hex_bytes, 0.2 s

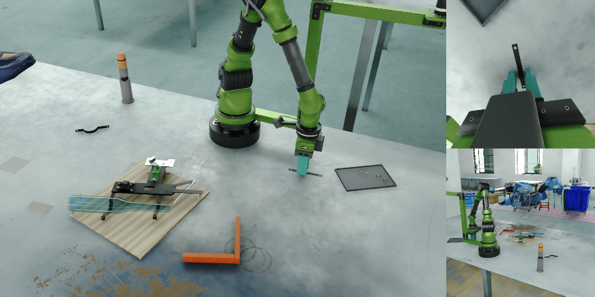R 233 770 938, 0 100 0, -31 0 -95, 20. Camera 787, 0 60 80, 100 0 0

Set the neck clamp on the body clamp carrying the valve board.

800800800800800800EBA
